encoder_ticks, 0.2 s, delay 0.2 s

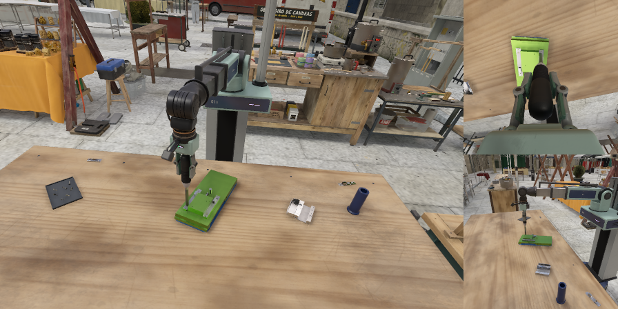R joints 10 93 95 94 -1 -93 5, 686 -120 203, -1 -1 -100, -27 -96 1, 32. Torso joints 670. Base. Camera 1270 -1 686, -82 3 -57, -1 100 8
2167,3103,95,94,2042,992,2110,32,670,0,0,2048

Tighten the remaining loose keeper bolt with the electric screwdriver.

2167,3104,94,94,2039,992,2110,22,670,0,0,2048
